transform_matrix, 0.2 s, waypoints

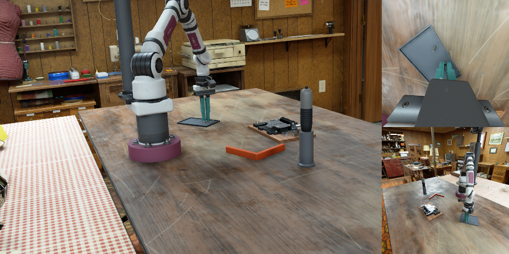R 294 316 16, 0 0 -100, 100 -3 0, 6. Camera -315 -1402 450, 29 92 -25, 95 -32 -7
matrix: 0.035 0.999 -0.001 0.294 0.999 -0.035 0.005 0.316 0.005 -0.001 -1.000 0.016; gripper: 0.006

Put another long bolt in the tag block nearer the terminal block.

matrix: 0.034 0.999 0.000 0.294 0.999 -0.034 0.005 0.316 0.005 0.000 -1.000 0.019; gripper: 0.003
